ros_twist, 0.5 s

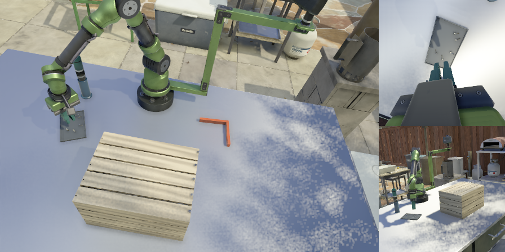R 264 -275 84, -3 -5 -100, -83 56 0, 11. Camera 820 168 840, -64 1 -77, -13 98 12

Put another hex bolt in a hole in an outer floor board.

twist: {linear: {x: -0.003, y: -0.002, z: -0.030}, angular: {x: 0.03, y: -0.01, z: -0.06}}
gripper: {position: 0.011}
